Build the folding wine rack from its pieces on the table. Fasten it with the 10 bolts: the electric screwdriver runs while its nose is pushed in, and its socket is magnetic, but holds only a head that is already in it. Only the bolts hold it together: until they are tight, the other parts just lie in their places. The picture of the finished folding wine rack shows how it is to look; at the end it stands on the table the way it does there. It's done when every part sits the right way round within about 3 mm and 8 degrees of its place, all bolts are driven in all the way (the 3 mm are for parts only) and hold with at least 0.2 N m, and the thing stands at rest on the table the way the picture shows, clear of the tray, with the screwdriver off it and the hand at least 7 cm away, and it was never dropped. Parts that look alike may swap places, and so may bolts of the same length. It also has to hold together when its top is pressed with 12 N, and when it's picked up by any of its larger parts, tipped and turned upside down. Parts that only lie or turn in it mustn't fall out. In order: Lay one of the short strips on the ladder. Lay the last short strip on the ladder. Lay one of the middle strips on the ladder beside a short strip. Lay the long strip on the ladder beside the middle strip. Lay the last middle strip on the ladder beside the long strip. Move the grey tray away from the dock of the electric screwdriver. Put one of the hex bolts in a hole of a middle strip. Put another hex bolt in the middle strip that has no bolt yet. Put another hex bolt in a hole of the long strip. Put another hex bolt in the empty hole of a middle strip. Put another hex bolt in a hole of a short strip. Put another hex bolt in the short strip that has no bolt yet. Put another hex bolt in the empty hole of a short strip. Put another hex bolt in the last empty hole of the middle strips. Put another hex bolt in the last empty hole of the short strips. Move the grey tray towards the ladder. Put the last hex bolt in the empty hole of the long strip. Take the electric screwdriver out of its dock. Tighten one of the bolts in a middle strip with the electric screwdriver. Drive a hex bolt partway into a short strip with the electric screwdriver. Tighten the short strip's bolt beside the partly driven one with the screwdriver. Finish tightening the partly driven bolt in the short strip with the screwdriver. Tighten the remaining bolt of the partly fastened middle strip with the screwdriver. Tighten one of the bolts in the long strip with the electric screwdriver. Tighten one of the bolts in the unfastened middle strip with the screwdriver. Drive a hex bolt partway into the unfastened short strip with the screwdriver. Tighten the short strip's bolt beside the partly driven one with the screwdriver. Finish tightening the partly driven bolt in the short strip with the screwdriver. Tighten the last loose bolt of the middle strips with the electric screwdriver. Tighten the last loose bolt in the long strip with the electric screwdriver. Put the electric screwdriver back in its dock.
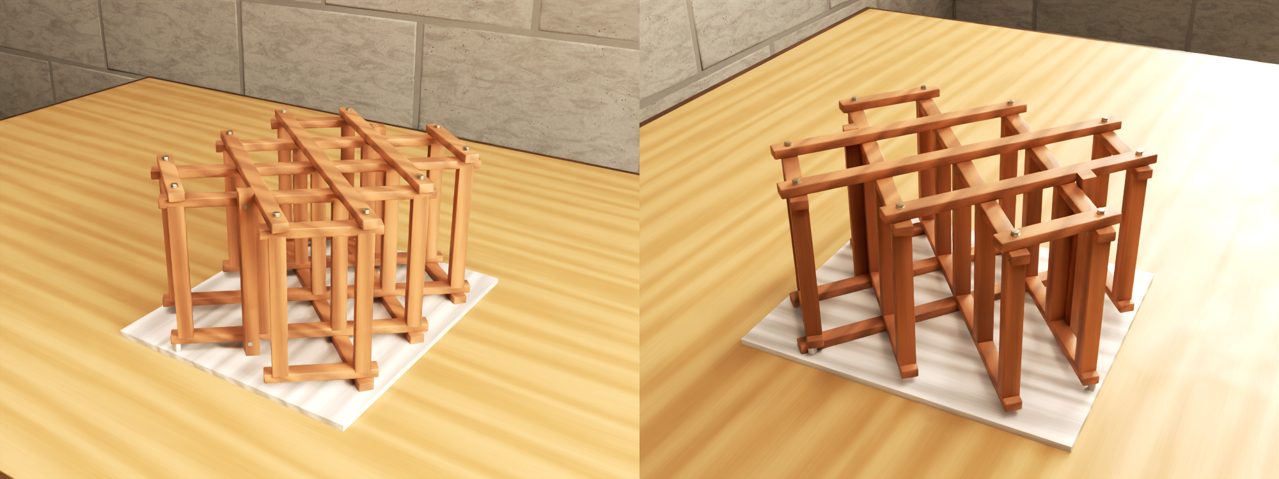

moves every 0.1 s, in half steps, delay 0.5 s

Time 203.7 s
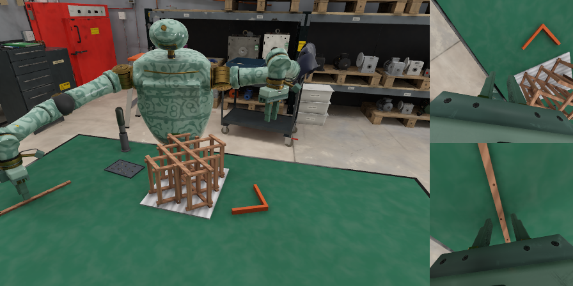C528 R331650426499600501579501439040e341588498 L555593474500600500418500443026e584561537

R501516502
R501510502
R501508502500500500493
R501506502
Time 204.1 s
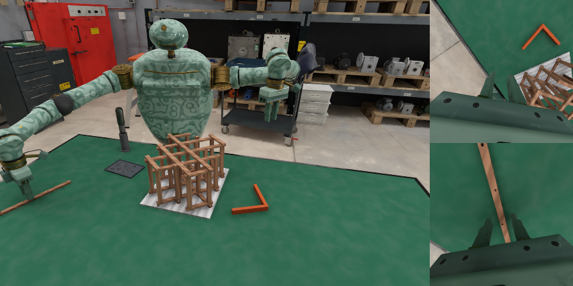C528 R332653428499600501579501439040e340590499 L555593474500600500418500443026e584561537

hold
R500500500
R500500500500500500460
hold
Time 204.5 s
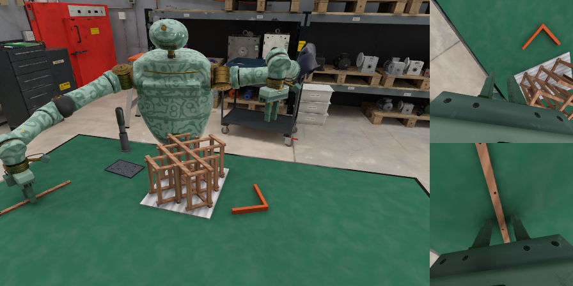C528 R332657428499600501579501439040e340592500 L555593474500600500418500443026e584561537

hold
hold
hold
hold
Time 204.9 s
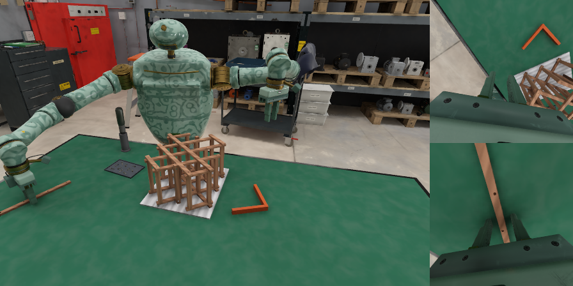C528 R332658428499600501579501439021e341592499 L555593474500600500418500443026e584561537

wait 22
R501498502 L500498500
R500488500 L494498496501502502500
R498472501 L488496489500502506500
R500446500 L475492481498506513500
R503424501 L464488474499508522505
R509410503501498496500 L454486471499510528500
R515402508500498494500 L448486471498512532500
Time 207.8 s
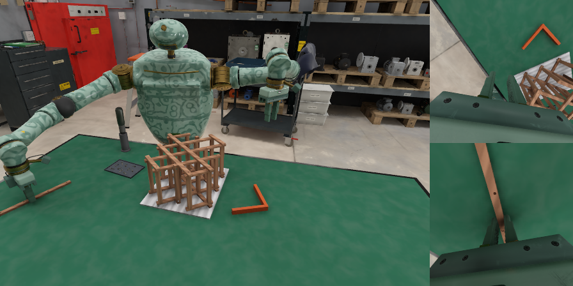C528 R332658428499600501579501439013e341592499 L555593474500600500418500443026e584561537

R528404514501496491500 L446486476494512534500
R538406519502494487500e482468510 L446484483494512534500
R553410520500492481500 L443482488495512535500
R564416521499492479500 L444482491494512534500
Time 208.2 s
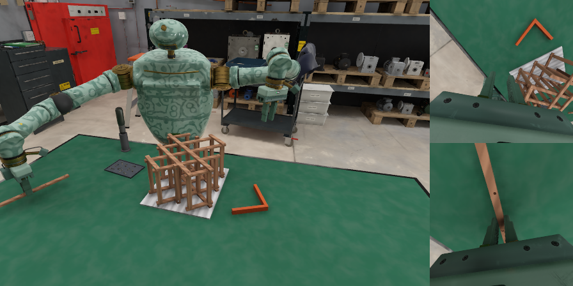C528 R333645428499600501579501439013e337585501 L548591470488599501416490447032e583559532

R562430521499492479500 L454482495493510530505
R558444523499492479500 L459486497494508527500e500520494
R554456522499492479500 L461490498496508525504e499546485
R563454523498490475500 L455488498494510527500e497566480
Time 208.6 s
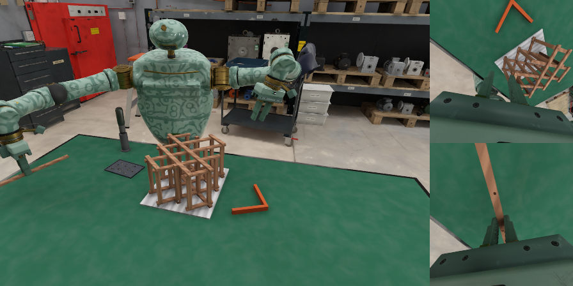C528 R338627431505600501581496441013e334579503 L538588465467595500416471455031e582560529

R572446526497488472500 L452486501492508532506e495564485
R582448531498488469500 L446482508491508535500e497558492
R589452533495488468500 L444480510489508535500e497546499
R591456533495488468500 L441480514489510535500
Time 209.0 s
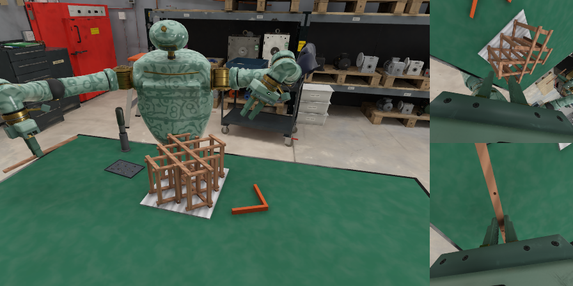C528 R351612435520598500583484446013e331575505 L528585463447585500421451462031e581563527

R589452533495488466500 L439476519489508537503
R586460534493488467500 L444480523489506535500e503530514
R585466533493490467500e506546500 L447482524489506535500
R586468534492490465500 L442482528489506535500
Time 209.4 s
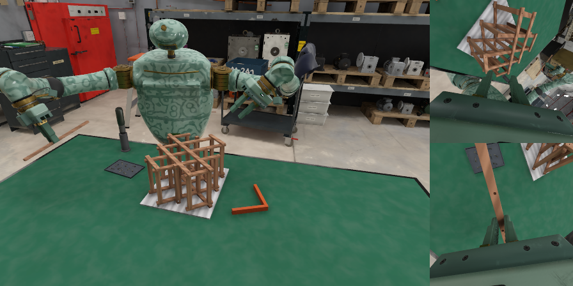C528 R366601440538593500582467453013e330575507 L518582464430571500432433470037e581575524

R586468534490490465500 L441478531488506534500
R588468536488490466500 L436478534486504534500e497536509
R588472536490490465500 L434480537486504534500e489554504
R586474534490492465500 L433482539488504534500e478570497
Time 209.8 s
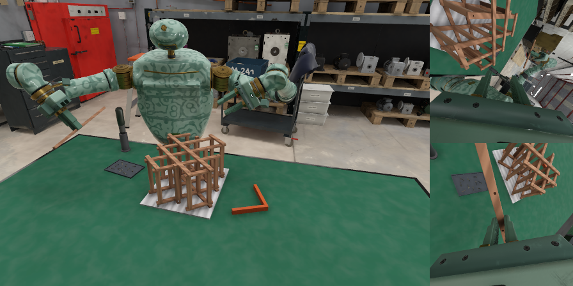C528 R387591448560580501574444463013e330583507 L504577468412548499453414482040e581584527

R586472534488492466500 L430482543489502531500e468582492
R584472535489494468500 L431484540492500526500e461576486
R584472537488494466500 L432486536492500520500
R584476535487494467500 L438492523496500512500
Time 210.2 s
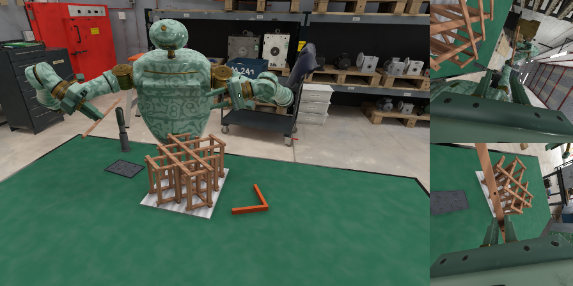C528 R403586454576566500563428472013e332590507 L493574474404527500473404490040e581589529

R583478533487496467500 L445496512
R580478530487498468500 L461498505
R575478529488498470500 L476500504
R571480529488498472500e564554502
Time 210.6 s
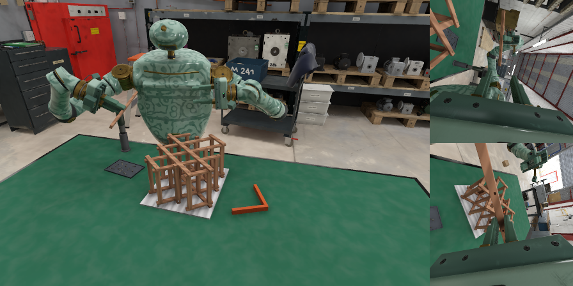C528 R421580462589546501545413481013e338602505 L478570482400506500494400498040e575605527

R566482526491498473500
R555484519493500479500 L500500500
R544486517492500484500
R528490514
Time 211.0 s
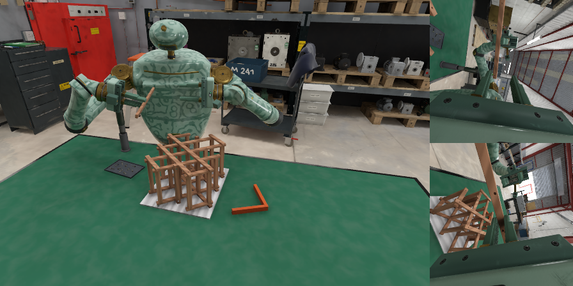C528 R441575469598521500521403492013e352617504 L466569485400500500500400500040e569609521

R518494509498500494500
R508496506
hold
hold
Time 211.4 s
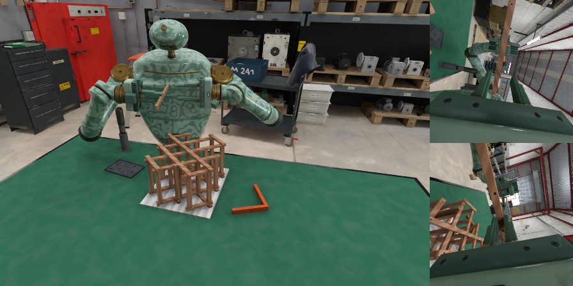C528 R454571474600504500504400499013e363625504 L465569485400500500500400500040e569608520

hold
hold
hold
hold
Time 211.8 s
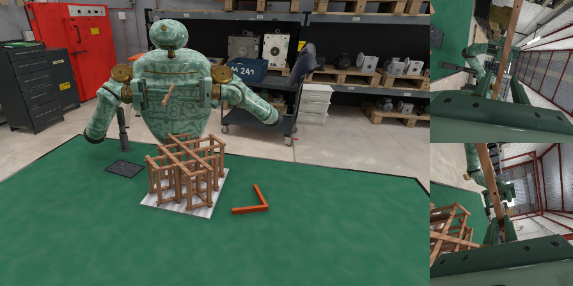C528 R458570476600500501500400500013e366626504 L465569485400500500500400500040e569608520

L498500501
L496500499
L489500498
L480500496
L473500496
L474498498
L477498499499500498500
L484498501
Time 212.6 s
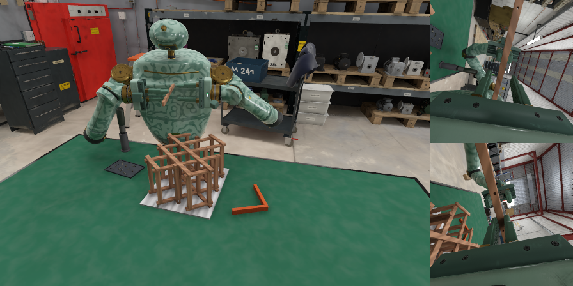C528 R458570476600501501501400500013e365626504 L464570485400500500500400500040e568609519

L490498501
L494498502
hold
L499498503
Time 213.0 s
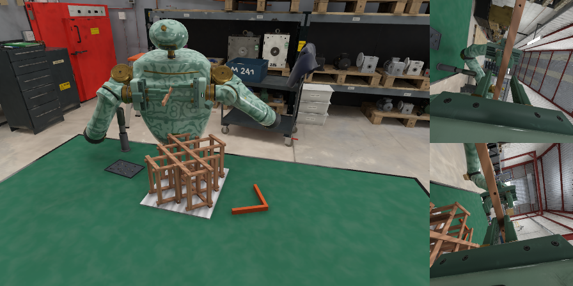C528 R457570476600501501501400500013e365626504 L458570484400501500499400500040e565608515

L499498503500500500460
hold
hold
hold
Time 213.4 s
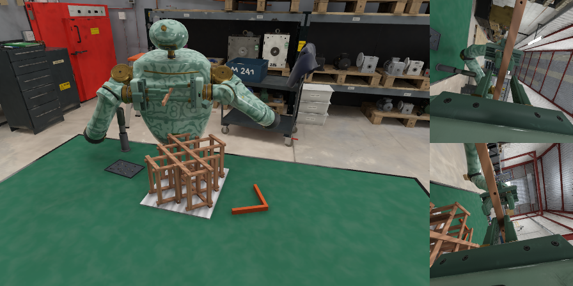C528 R457570476600500501500400500013e365626504 L457569484400501500499400500040e565608514

hold
hold
hold
hold
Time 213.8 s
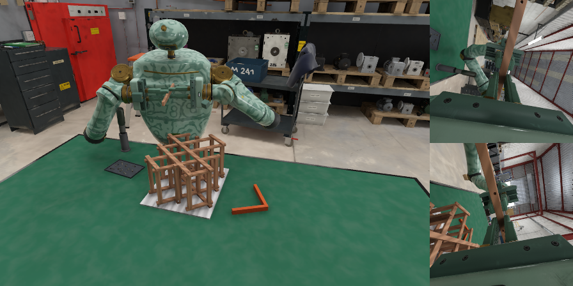C528 R457570476600500501500400500013e365626504 L457569484400501500499400500013e565608513

hold
hold
R501500502500500500517
hold
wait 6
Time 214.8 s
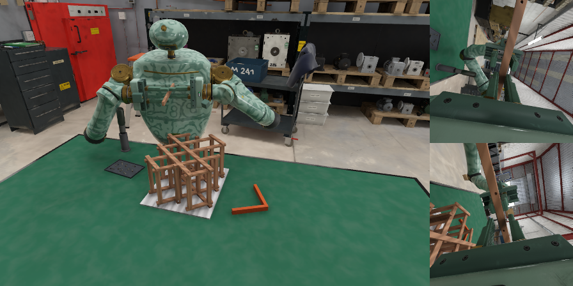C528 R458570476600500501500400500030e366626504 L457569484400501500499400500013e565608513

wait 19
R494500500 L504500501
R482500502 L515498501
R463500502499500503500 L525500500501500497500
R442500503499500504500 L534504499504500488500
R429506501500500513500 L534510495507500478500
R428516499499500523500 L525514494511500471500
R432520498500500532500 L518516492513498468500
R438520498501498535500 L516514490512498466500
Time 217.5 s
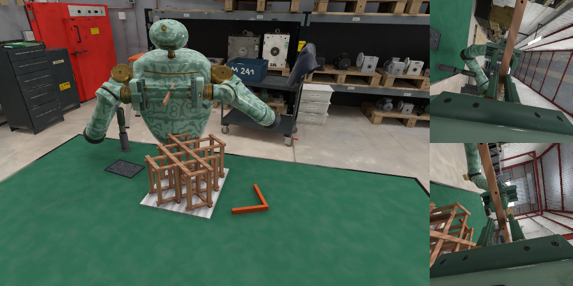C528 R456570476600500501500400500030e364626505 L458569484400501500499400500013e565608514

R444520496500498538500 L518514490513496464500
R446520497500500538500 L517516488513496464500
R442520498500500538500 L516516490511494465500
R441520499498500539500 L516516490511494465500
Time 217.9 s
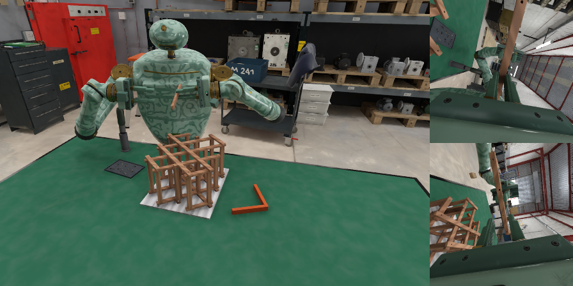C528 R440573476599513500513401500030e349619508 L465572483402518500482402494013e572598516

R440520497498500539500 L516516490511492465500
R442520496500500538500 L516516490511492465500
R444518496500500538500 L516518492509492465500
R446518495500500538500 L516518492509492465500
